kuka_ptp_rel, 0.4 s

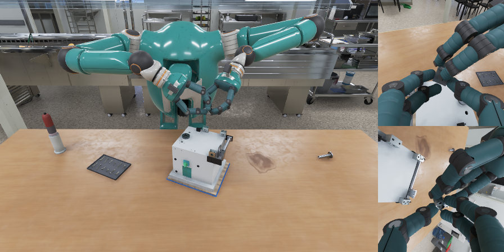R joints 94 50 -65 100 -75 40 149, 505 89 301, 13 82 -56, -16 57 81, 4, tips 0 -12 145, 12 12 147, -12 6 146. L joints 108 85 -91 136 -133 34 -17, 489 109 289, 64 -53 -56, -57 -81 12, 10, tips 0 17 145, 12 -16 147, -12 -6 145. Torso joints 455. Base. Camera 1094 40 607, -84 0 -54, 0 100 0

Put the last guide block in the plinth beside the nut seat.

R: GRIP(0.0)
L: GRIP(17.1)
L: SET_thumb({thumb_x 0.0, thumb_y 6.6, thumb_z 1.2})
L: SET_index({index_x 0.0, index_y -8.1, index_z 1.9})
L: SET_middle({middle_x 0.0, middle_y -3.2, middle_z -0.6})
